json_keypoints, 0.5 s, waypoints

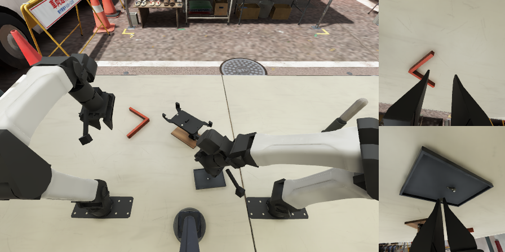R 184 -72 21, 30 38 -87, -77 63 1, 6. L 288 304 159, 25 -1 -97, 0 100 -1, 40. Camera -85 0 639, 62 0 -78, 0 -100 0
{"right": {"points": [147.5, -118.3, 126.1, 194.0, -80.7, 21.2, 173.9, -64.3, 21.4]}, "left": {"points": [257.3, 304.8, 275.0, 287.5, 334.1, 158.7, 287.6, 273.8, 159.1]}}

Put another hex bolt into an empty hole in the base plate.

{"right": {"points": [188.7, -83.1, 224.3, 212.3, -48.1, 111.5, 204.0, -30.7, 117.0]}, "left": {"points": [257.4, 304.6, 275.0, 287.6, 334.0, 158.6, 287.5, 273.7, 159.0]}}
